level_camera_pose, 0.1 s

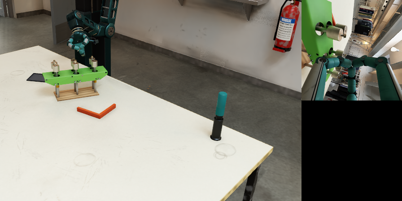R -325 592 1649, 20 17 -96, -25 -94 -22, 3, tips 0 -9 135, 10 6 135, -8 5 135. Base. Camera 1572, 2 46 89, 100 -5 0
R419648662520517404475406478003t500500500i500500500m500500500 B500500500

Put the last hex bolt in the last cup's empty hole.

R423645660516520403456414475000t500506496i489493491m509496493
